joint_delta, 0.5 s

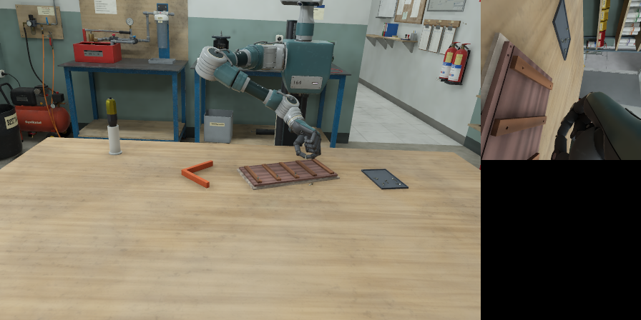R joints 92 42 -120 123 5 -51 37, 542 -42 63, 72 -24 -65, 33 94 2, 0, tips 18 40 106, 19 52 108, 7 44 71, -10 40 64, -21 39 57. Torso joints 601. Base. Camera 1688 -299 527, -92 3 -38, 1 100 4

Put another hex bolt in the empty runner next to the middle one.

R562648491573795586528501t500501499i500498499m500500500r500500500l500500500 T508 B500500500
